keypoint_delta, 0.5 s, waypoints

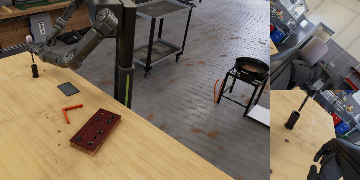R -586 887 1796, 0 100 0, -84 0 -54, 2, tips 14 29 90, 15 50 92, 5 37 62, -8 34 55, -18 33 50. L -672 767 1625, -27 -7 96, 95 12 28, 0, tips 30 -54 86, 17 -31 58, 4 -29 58, -7 -26 55, -18 -25 53. Base. Camera 1787, 4 57 82, 100 -8 0

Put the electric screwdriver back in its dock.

R500500500496500498504500502t501500500i500500500m499500500r500500500l500500500 L501516500501502499501502500t499498499i501491488m501492489r499491487l501491486 B500500500
